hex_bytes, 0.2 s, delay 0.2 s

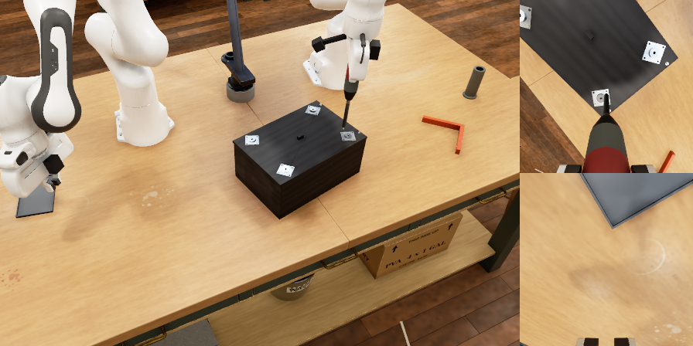R -521 868 821, 21 97 -14, 32 7 95, 11. L 232 656 1009, -3 100 0, 9 0 100, 36. Camera 998, 0 71 70, 100 0 0

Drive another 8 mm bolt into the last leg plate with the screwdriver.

90C8267FC84A82D9CADD2801800800800800800FF0
